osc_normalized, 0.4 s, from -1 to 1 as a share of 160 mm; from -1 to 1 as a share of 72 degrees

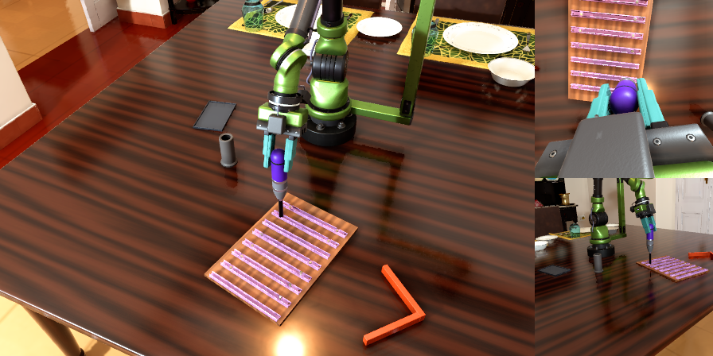R 393 14 186, 35 2 -94, 5 -100 0, 35. Camera 1064 321 819, -66 -33 -68, -41 91 -4

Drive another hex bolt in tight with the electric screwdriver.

[-0.007, 0.007, 0.037, 0.000, 0.000, 0.000, 1.00]
